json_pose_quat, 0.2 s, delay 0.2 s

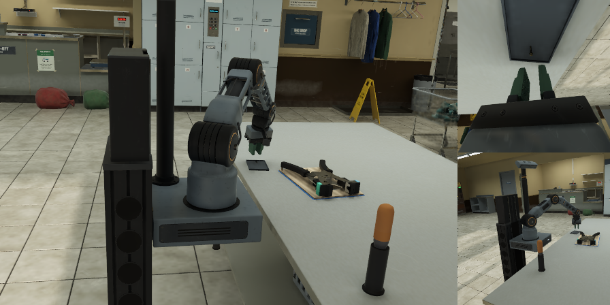R 328 543 50, -5 25 -97, -98 -21 0, 20. Base. Camera -151 -1150 567, 20 93 -29, 98 -20 5
{"arm": {"position": [0.328, 0.543, 0.050], "rotation": [0.082, -0.772, 0.622, 0.101], "gripper": 0.020}, "base": [0.000, 0.000, 0.000]}

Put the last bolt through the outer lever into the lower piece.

{"arm": {"position": [0.329, 0.544, 0.041], "rotation": [0.088, -0.756, 0.641, 0.101], "gripper": 0.010}}
